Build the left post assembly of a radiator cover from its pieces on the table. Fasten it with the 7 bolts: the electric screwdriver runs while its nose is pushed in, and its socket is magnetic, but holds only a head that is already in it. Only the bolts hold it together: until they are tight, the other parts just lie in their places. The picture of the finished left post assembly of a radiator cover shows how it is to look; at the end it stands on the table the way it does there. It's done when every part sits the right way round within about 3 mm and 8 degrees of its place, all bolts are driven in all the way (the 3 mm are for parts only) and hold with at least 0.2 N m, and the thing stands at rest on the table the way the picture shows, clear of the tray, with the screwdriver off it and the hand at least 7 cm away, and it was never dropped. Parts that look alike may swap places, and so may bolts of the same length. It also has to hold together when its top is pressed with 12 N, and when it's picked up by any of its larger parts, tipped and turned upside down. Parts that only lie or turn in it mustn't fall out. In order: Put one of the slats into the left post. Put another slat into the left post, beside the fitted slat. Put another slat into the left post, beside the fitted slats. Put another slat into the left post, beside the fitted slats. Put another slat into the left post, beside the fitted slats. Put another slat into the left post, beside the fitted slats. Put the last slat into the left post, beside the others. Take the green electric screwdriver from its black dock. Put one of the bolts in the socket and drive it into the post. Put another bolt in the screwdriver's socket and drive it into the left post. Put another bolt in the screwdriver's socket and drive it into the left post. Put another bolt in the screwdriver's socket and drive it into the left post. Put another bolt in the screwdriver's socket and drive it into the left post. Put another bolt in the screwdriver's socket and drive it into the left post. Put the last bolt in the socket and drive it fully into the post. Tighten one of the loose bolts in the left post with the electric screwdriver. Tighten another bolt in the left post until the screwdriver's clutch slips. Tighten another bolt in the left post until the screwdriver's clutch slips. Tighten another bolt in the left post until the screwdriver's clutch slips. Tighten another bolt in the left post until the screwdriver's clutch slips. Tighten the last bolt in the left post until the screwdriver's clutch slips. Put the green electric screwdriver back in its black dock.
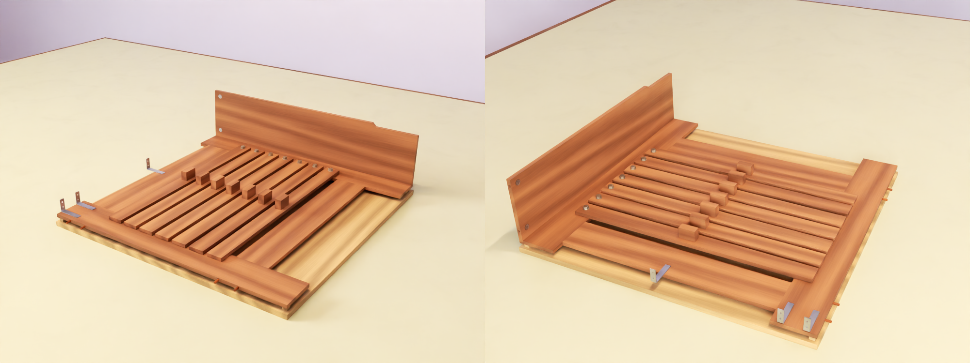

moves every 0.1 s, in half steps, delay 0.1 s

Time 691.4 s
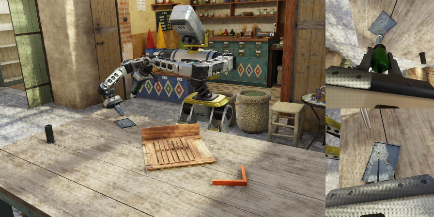C517 R429655715557571458440500420002e433594797 L453613697454582535440500420036e541578644

L480540513
L482532512
L488518508
L497506502
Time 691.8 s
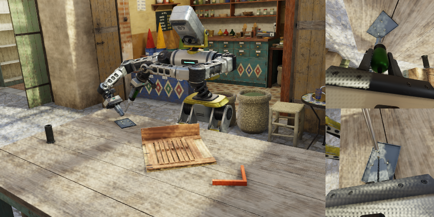C517 R429655715557571458440500420002e433595797 L449621700454582535440500420036e538582647

hold
hold
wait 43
L498500504
L494500509
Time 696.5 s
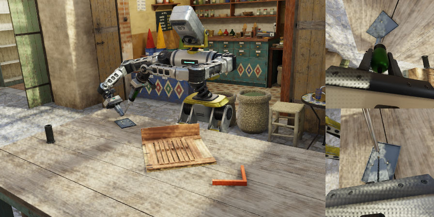C517 R429655715557571458440500420002e433595797 L448622700454582534440499420036e538583647

L495500510
hold
R500498500
hold
hold
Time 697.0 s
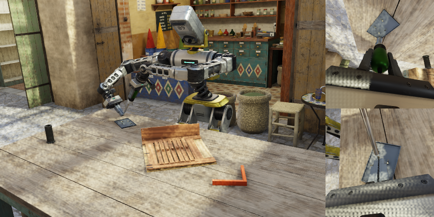C517 R429655715557571458440500420002e433594797 L447622702454582534440499420036e536583649

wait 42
L498500501
L496500500
L494502502
L495504503
L498504504
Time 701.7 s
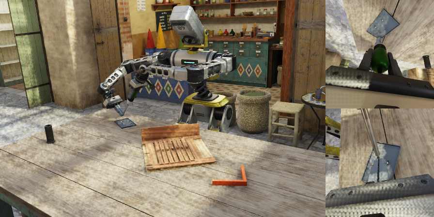C517 R429655715557571458440500420002e433594797 L447622702454582535440500420036e536583649

L499504503
L498502501
L498498504
hold
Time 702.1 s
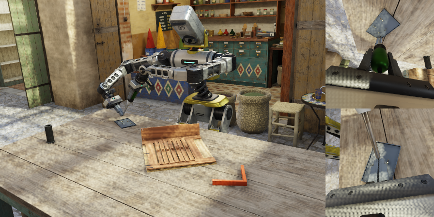C517 R428655715556571458440500420002e433594797 L446623702454582535440500420036e535584650

L498498501
L498500497
L500502496
L501504497
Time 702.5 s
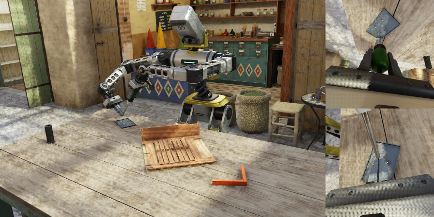C517 R428655715556571458440500420002e433594797 L446623702454582534440500420036e535583650

L503504501
L503502505498498501500
L502498506
L499496506
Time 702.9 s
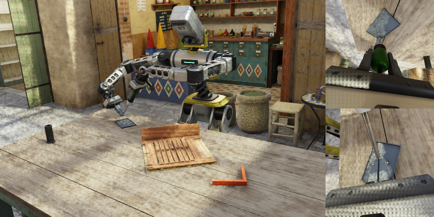C517 R428655715556571458440500420002e433594797 L446624702453581534440499420036e536584649

hold
L497498502
L496498500
L497498499
